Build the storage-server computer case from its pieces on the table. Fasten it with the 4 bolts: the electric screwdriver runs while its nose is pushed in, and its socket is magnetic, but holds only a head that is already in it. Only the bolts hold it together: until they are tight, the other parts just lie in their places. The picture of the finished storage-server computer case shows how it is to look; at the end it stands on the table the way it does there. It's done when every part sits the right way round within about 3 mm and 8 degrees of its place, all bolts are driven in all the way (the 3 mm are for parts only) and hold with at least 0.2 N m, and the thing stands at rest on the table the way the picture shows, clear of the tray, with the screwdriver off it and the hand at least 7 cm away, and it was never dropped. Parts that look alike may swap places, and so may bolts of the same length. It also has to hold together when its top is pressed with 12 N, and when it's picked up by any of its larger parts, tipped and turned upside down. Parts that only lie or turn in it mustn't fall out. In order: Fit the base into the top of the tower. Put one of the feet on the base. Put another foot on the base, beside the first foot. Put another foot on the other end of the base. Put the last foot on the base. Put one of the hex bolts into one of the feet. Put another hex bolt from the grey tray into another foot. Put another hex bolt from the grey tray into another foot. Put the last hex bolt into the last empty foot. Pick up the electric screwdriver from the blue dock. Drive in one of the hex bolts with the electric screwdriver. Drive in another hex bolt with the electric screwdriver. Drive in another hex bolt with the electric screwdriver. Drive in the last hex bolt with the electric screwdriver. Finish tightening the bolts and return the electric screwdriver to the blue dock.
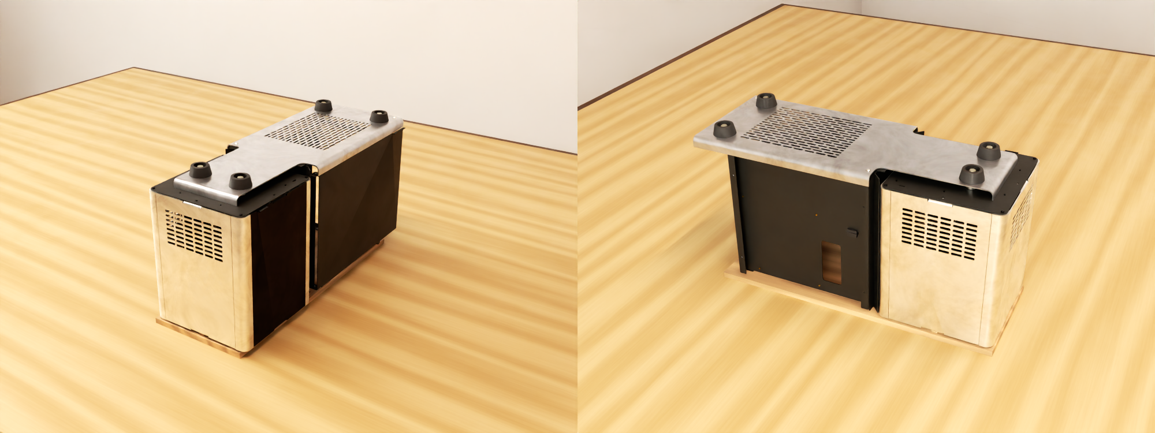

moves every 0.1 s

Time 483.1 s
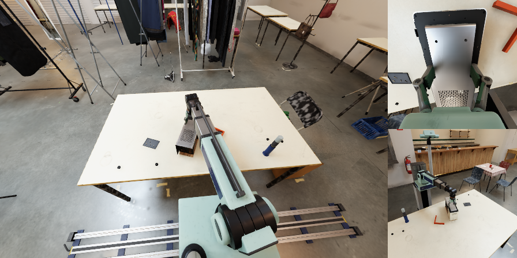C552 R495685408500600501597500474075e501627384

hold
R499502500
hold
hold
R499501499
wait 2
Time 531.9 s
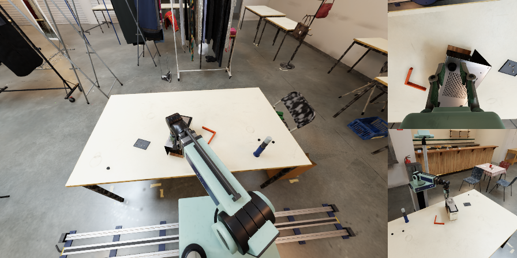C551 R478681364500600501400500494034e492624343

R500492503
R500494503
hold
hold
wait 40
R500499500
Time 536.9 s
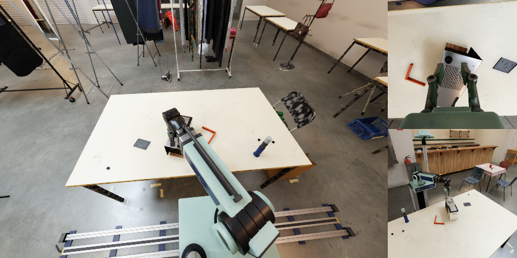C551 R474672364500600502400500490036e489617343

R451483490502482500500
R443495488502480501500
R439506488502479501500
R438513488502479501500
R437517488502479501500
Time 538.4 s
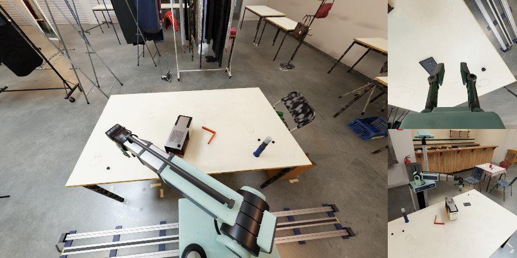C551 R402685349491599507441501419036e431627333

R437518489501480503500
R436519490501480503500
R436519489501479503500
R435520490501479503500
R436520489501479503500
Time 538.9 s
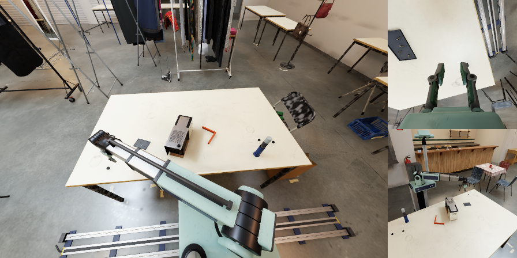C551 R377693345486599505466500406036e409634331

R438523489501479503500
R440528489500479502500
R449534490500482502500
R460540492500486502500
R474540494
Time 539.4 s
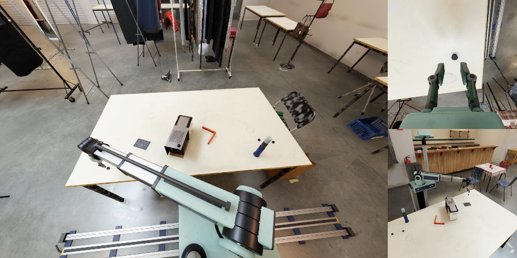C551 R356705341483599502490500400036e390644330

R484535496
R491526498500498501500
R496516499
R498509500
hold
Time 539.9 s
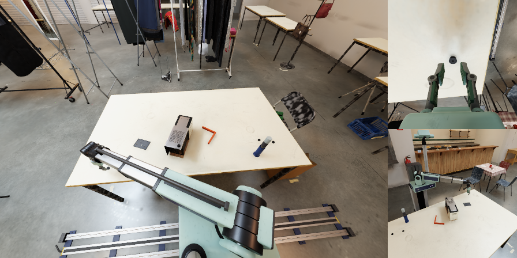C551 R353714340482598502493500400036e386653330

hold
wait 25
R500501500
R500503499
R500508499
R500514499
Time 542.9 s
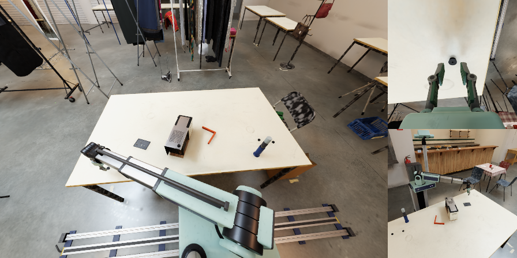C551 R353715340482598502493500400036e386654330

R500518500
R500519500
R500516499
R500511499
R500506499
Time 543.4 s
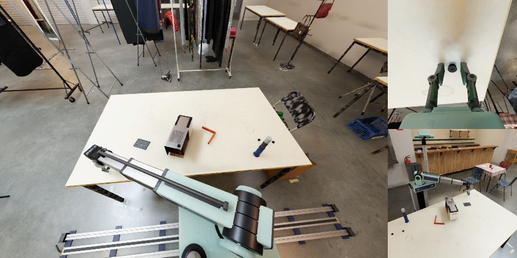C551 R353721339482598502493500400036e386660330

hold
R500501500
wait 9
R500500500500500500478
hold
hold
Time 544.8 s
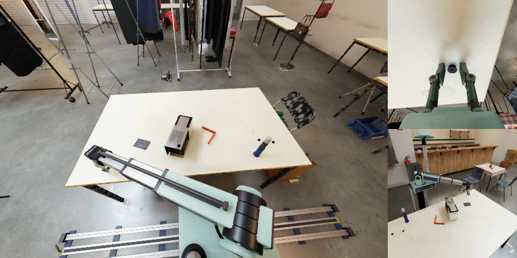C551 R353722340482598502493500400022e386660330

hold
hold
hold
hold
R500500500500500500504
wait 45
R500498500
R501496500
R505488501500500499500
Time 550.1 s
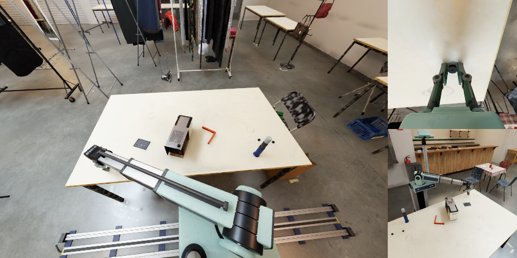C551 R353721339482598502493500400021e386660330

R511477504500499498500
R524469508500496494500
R538466512499491489500
R550468516499487484500
R556470518500485480500
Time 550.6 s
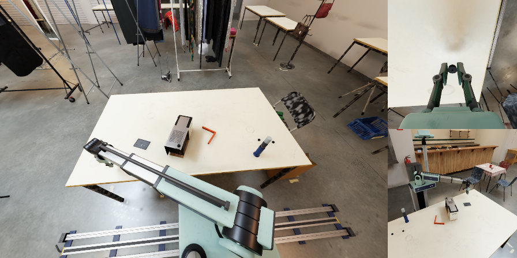C551 R365710344494600500502500400021e390650333

R558472518501483477500
R558473517503482476500
R558474516504482476500
R559474515505482476500
R559474515506482476500
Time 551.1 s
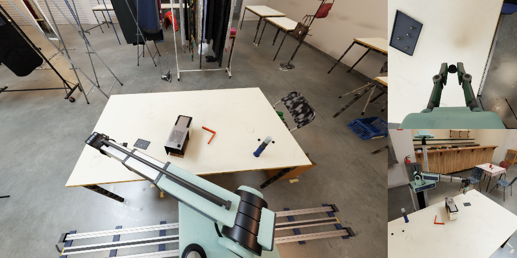C551 R388699350524597507526501404021e396642336

R559475515507481476500
R559475515509481476500
R559474514510481477500
R559473514511482478500
R558474514512482478500
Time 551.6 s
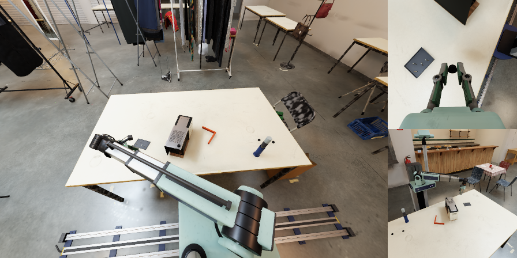C551 R410690356546585525548501412021e406639331

R558476513513482479500
R558477512514482480500
R558478512515482481500
R558478512515482482500
R557478512516482483500
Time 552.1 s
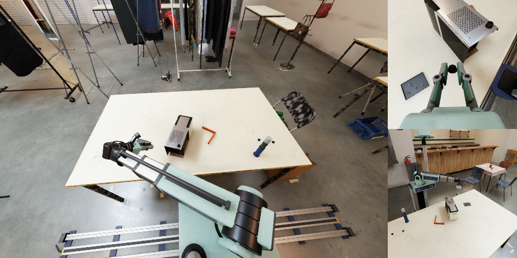C551 R435680362556562555570500428021e423641321

R557477512516483484500
R555479513516484486500
R554482513514487489500
R546491512510490492500
R534502509
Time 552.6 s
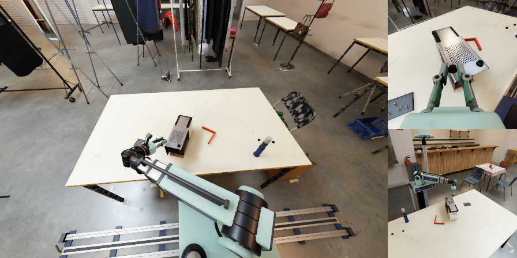C551 R454674367553542574581500442021e445645313

R521508506503497497500
R510509503
R504506501
hold
hold
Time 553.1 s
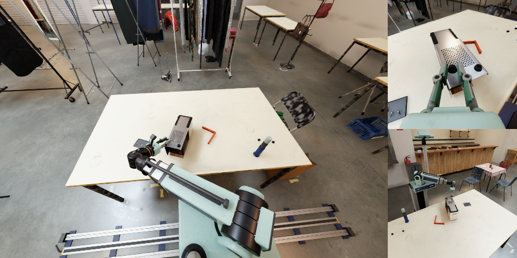C551 R460676368552538576583500444021e451649313

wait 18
R500501500
R501503500
R501507501
R502510501
R502512502
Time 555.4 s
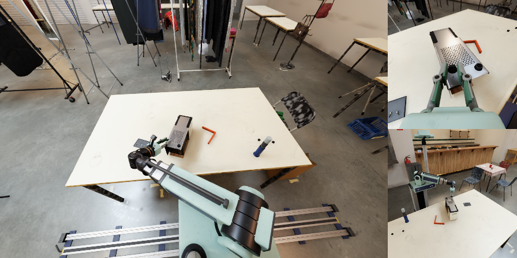C551 R460677368552538576583500444021e451650313

R501512502
R501509501
R501506500
hold
R500502500500500501514
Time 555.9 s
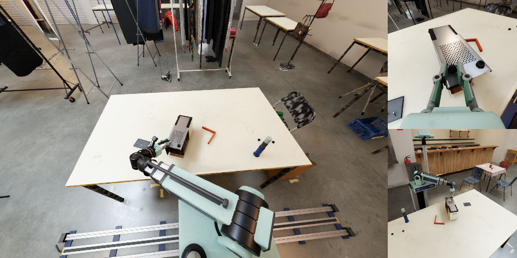C551 R460681369552538576583500444021e451653314

R500501500500500501505
hold
R500500500500500500500
hold
R500500500498500501500
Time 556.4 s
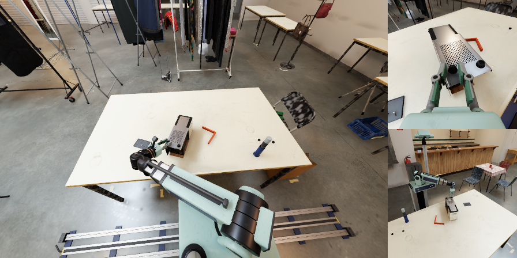C551 R460682369552539576583500444026e452653314

R500499500496500503500
R501498501491500506500
R501498502486500509500
R501497503482500512500
R501498503480500514500
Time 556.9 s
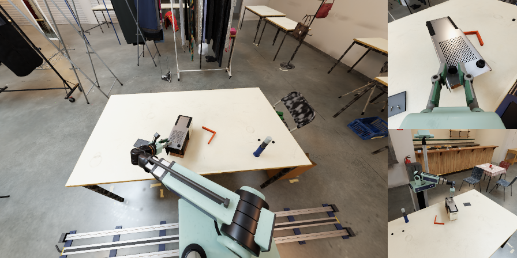C551 R461681369548553570583500444026e454646317

R501498503480500515500
R501498503479500515500
R502498502479500515500
R502498502479500515500
R502499502479500515500
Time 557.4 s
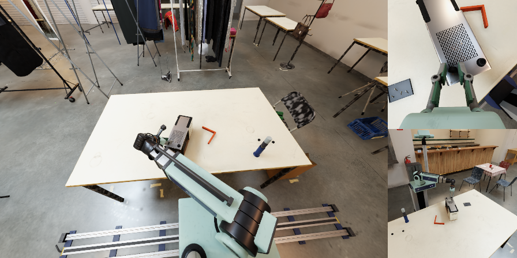C551 R461680370535579551582500443026e461633326

R502499503479500515500
R502499503479500515500
R502499503480500515500
R502500503480500515500
R502501503479500514500
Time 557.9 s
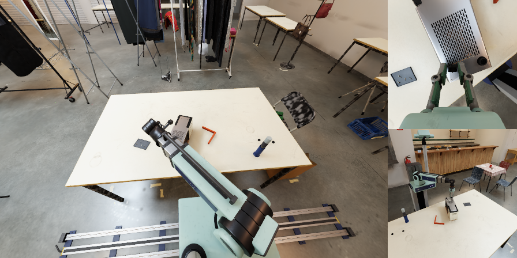C551 R462680371518595526582500443026e469626339

R502501504479500514500
R502502503479500515500
R502502503479500515500
R502502503479500515500
R502502503481500513500
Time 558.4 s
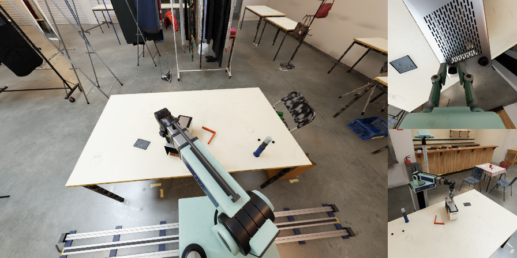C551 R463681372498600497582500443026e478624354

R502502503484500511500
R501501502489500508500
R500501501493500506500
hold
hold
